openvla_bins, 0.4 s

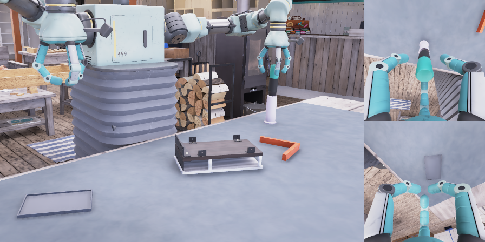R -249 -79 781, -1 96 27, -40 25 -88, 17, tips 0 -16 133, 14 8 133, -14 8 133. L 361 -198 1408, -1 97 25, -6 25 -97, 75, tips 0 45 147, 39 -22 147, -40 -23 147. Base. Camera 389, 1 -96 -26

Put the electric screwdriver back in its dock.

128 128 128 128 128 128 30 128 128 128 128 128 128 128 128 128 128 97 119 128 128 128 136 128 128 128 128 128 128 128 128 128 128 128 128
